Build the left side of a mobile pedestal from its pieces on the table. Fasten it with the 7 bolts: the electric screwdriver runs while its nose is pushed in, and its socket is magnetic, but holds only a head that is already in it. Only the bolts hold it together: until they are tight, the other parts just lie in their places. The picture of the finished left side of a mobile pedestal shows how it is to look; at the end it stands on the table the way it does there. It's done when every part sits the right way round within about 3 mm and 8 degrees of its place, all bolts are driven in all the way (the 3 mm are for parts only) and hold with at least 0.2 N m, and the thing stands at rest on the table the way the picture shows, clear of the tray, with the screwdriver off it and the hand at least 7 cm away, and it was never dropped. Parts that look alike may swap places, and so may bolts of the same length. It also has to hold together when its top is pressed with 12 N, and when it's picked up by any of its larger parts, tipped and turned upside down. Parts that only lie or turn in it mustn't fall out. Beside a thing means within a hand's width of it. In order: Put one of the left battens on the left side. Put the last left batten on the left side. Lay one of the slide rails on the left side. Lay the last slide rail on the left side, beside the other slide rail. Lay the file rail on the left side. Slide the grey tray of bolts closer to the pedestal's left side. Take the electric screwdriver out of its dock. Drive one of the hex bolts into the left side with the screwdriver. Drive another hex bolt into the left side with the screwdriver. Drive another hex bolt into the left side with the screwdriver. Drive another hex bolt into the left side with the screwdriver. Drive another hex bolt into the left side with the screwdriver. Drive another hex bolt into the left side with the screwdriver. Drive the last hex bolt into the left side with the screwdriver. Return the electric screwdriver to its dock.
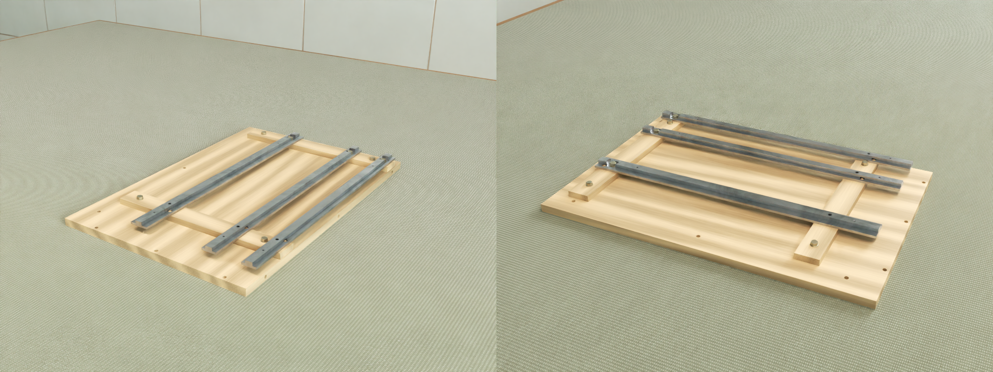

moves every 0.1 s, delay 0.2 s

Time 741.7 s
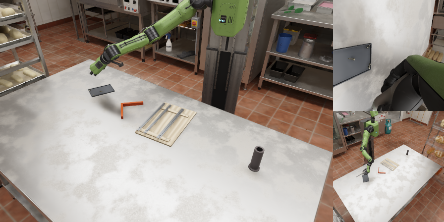C537 R390681590462549578434544440021t516522624i524557625m506558625r489543556e474635618

R504504505513486497500
R504504505513486497500
R505504505513485498500
R505504504512485498500
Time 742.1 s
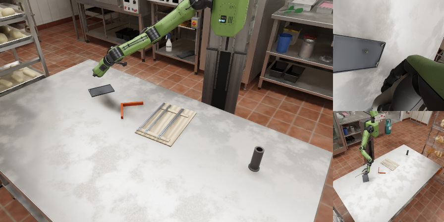C537 R391683593447536577449559437021t516522624i524557625m506559625r489543556e476637623

R505504504513486498500
R505504505513486498500
R505504505513486498500
R504504505513486498500
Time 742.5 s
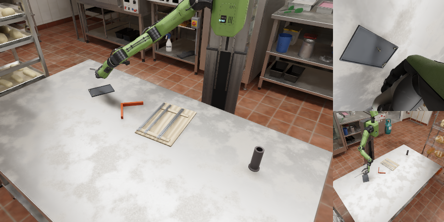C537 R392684594432524569464571440021t516522624i524557625m506559625r489543556e477638629

R504503505513486498500
R504504506513486498500
R504504505513485499500
R505504505513485499500
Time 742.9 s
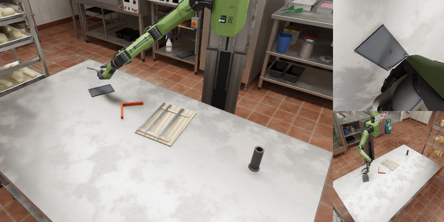C537 R393685596419514558478583449021t516522624i524557625m506559625r489543556e478638634

R505503505513486499500
R505503505513486499500
R504503505513485499500
R505504505513485499500
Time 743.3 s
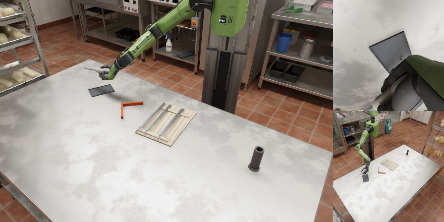C537 R394687598409507541489592462021t516522624i524557625m506559625r489543556e479636640

R505504505512486499500t499518496
R505503505512486499500
R504503505513485499500
R505504505513485499500
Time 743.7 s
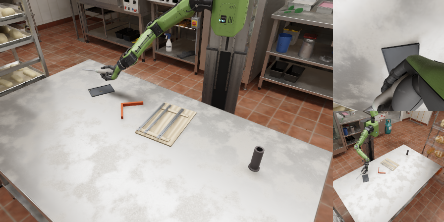C537 R396688599402502521497597478021t516522624i524557625m506559625r489543556e480634646

R505503504513485499500
R505502504513485499500
R505503504512486499500
R505503504512486499500
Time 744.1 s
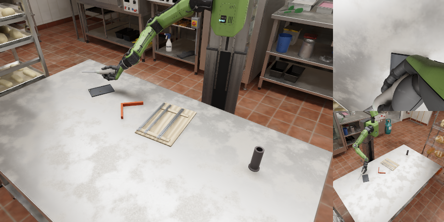C537 R397690600400501499501600497021t516522624i524557625m506559625r489544556e479630651

R505502504513485499500
R505503504513485499500
R504502504513485500500
R505502504512485500500
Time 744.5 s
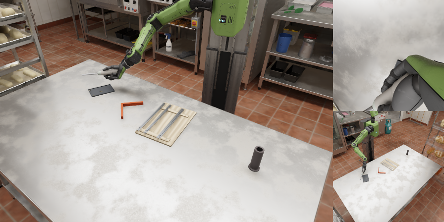C537 R399691601402504478501599515021t516522624i524557625m506559625r489544556e479625655

R505502504512485499500
R505503504512485499500
R505503504513485500500
R505503505513485500500
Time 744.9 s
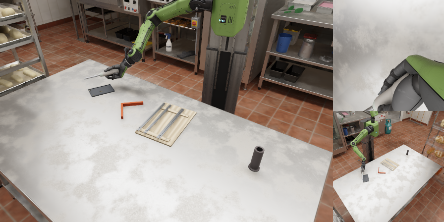C537 R401693602410510459496595532021t516522624i524557625m506559625r489544556e477619658

R506503505512485499500
R506503505512485499500
R505502504512485499500
R504501503512486500500
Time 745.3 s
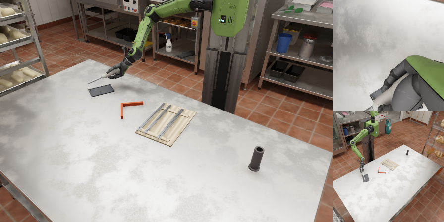C537 R404695603421520442488587547021t516522624i524557625m506559625r489544556e475613659

R503500503511487500500
R503500502509489500500
R502499501507491500500
R502499501505493500500
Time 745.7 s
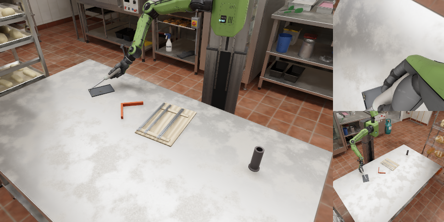C537 R405696604433530432478579557021t516522624i524557625m506559625r489544556e472608658

R502500502504495500500
R503502502503496500500
R503503503503496499500
R504504504502497499500
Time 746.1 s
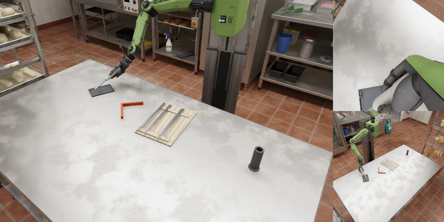C537 R406696604439535429474576560021t516522624i524557625m506559625r489544556e471605657

R504504504502498499500
R504503503
hold
hold
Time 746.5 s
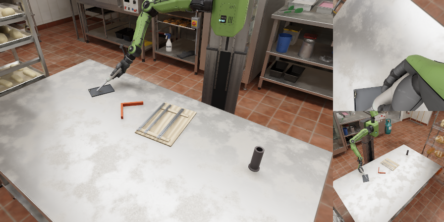C537 R408698606442538428473574561021t516522624i524557625m506559625r489544556e472606658

hold
R500499500500499500500
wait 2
Rt500518495
Ri498492497
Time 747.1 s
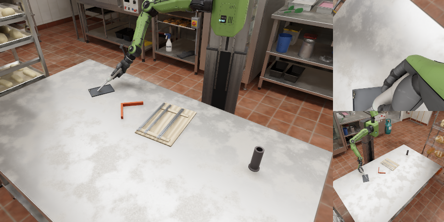C537 R408699606442538428472574561021t516522624i524557625m506559625r489544556e472606658

hold
hold
hold
Rt501518496
hold
hold
hold
Rt500518496
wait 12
R499499499500499501500
R497500499501497502500
R496501499502496503500
R495501499503495503500
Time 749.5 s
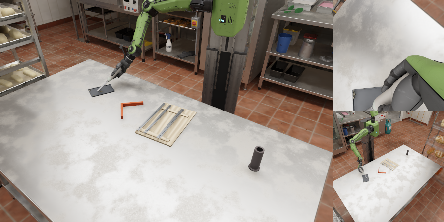C537 R407699605443538427471574561021t516522624i524557625m506559625r489544556e472607658

R494500498502495503500
R494501498502495503500
R494501498502495503500
R493500498502495503500
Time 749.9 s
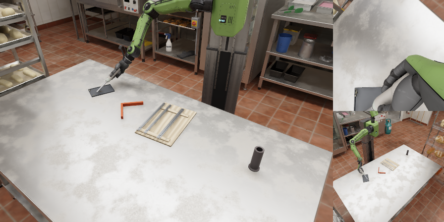C537 R405699605446539425465570562021t516522624i524557625m506559625r489544556e474610659

R494500498501495502500
R495501499500496502500
R496502499500498502500
R497502498500499502500
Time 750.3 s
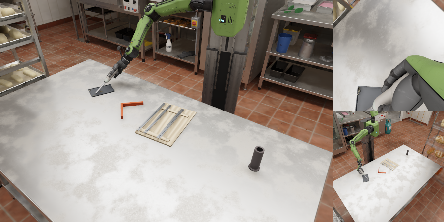C537 R402700604451539422458568561021t516522624i524557625m506559625r489544556e475614659

R498502496501499503500
R499502497
R500501498501499502500
hold
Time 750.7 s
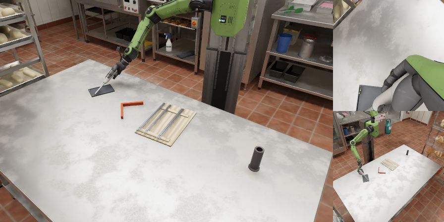C537 R401701603451538422455566560021t516522624i524557625m506559625r489544556e477618659

hold
R501499501
hold
hold
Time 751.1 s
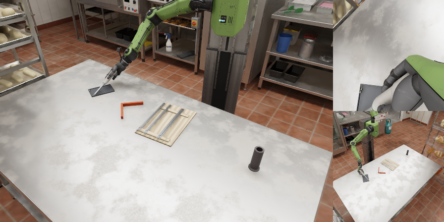C537 R401701602451538421453565560021t516522624i524557625m506558625r489544556e478619659

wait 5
R501499502
hold
hold
hold
hold
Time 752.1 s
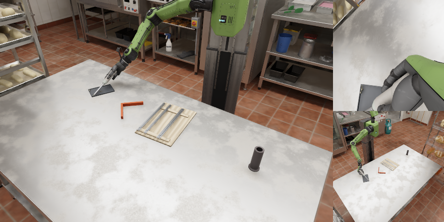C537 R400701602451538421453565560021t516522624i524557625m506558625r489544556e478619659

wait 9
R502499500501500500500
hold
R501499499501500501500
R501498499
R501498499501500501500
hold
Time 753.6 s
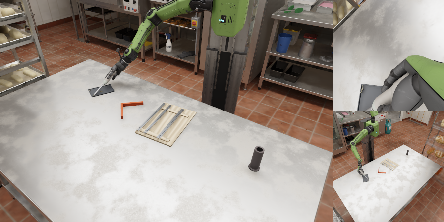C537 R400701602451538422453564561021t516522624i524557625m506558625r489544556e478620659

R501499500501500501500
R501498499
R501498499501500501500
R501499499
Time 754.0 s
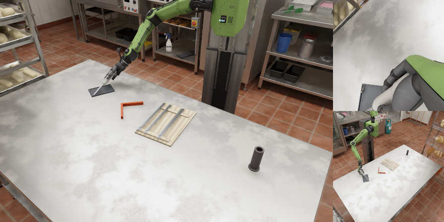C537 R400701601450538422452563561021t516522624i524557625m506558625r489544556e478620658

R501500499501499501500
hold
R501499500
hold
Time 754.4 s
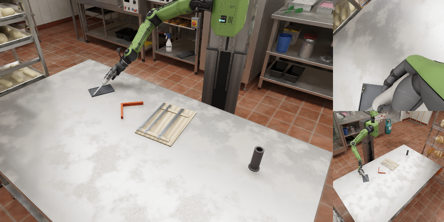C537 R400701601450538422451562562021t516522624i524557625m506558625r489544556e478621658

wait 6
Rt499518496
R501499500
hold
R501498499
R501497499
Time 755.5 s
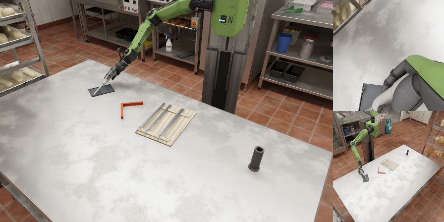C537 R400701601450538422451562562021t516522624i524557625m506558625r489544556e478621658

R501496498
R501496499
R501497499
R501498500500500500500
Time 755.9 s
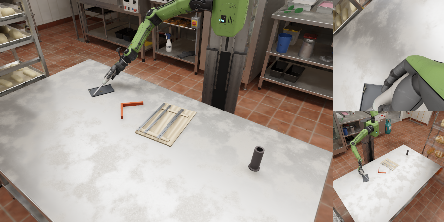C537 R400700601450539422451562562021t515522624i524557625m506559625r489544556e477619658

R501498500
R502498501499500499500
R503498503499501498500
R503498505498501498500
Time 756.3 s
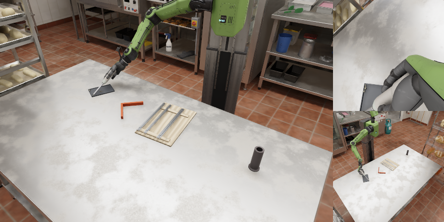C537 R400699601450539422452562562021t515522624i524557625m506559625r489544556e477618658

R503498505498501497500
R504499505498501497500
R504499505498501497500
R504499508497502495500
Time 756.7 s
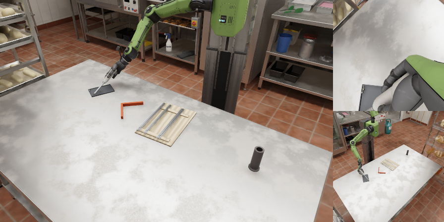C537 R401699603450539422455565561021t515522624i524557625m506559625r489544556e475614659

R505498511495504492500
R505498512494505490500
R503499510494505490500t500518495
R502500507496503493500
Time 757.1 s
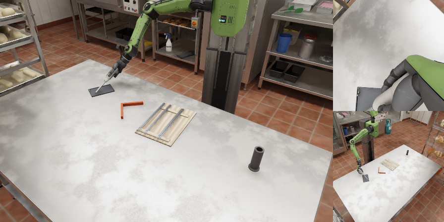C537 R403699607450539422466573559021t515522624i524557625m506559625r489544556e472607658

hold
hold
R500499500500500500500
hold
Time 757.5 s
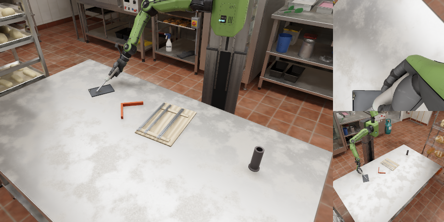C537 R403699609451539422472578557021t515522624i524557625m506559625r489544556e471604657

Rt501518496
hold
hold
hold
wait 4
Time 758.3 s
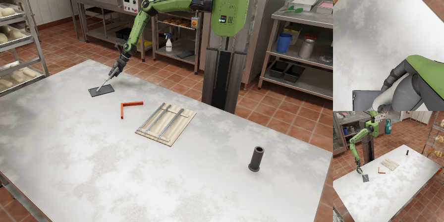C537 R403699609451539422472578557021t516522624i524557625m506559625r489544556e471604657

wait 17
R501498500
R501495500e500496500
R501488500e500489500
R500479500e500481500
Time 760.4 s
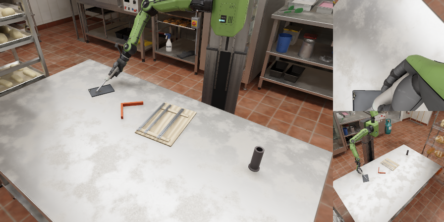C537 R403698609451539422472578557021t516522624i524557625m506559625r489544556e471604657

R501472500e500474500
R501469501e501471501
R502467501e502470502
R501467501e503471503
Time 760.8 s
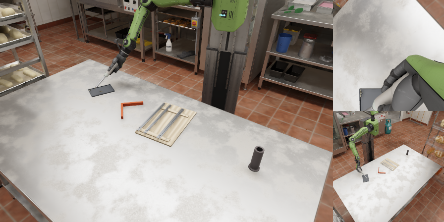C537 R403689608451540423472577557021t516522624i524557625m506559625r489544556e470593656

R503469501e505475506
R503474502e507481508
R504482502e507489508
hold
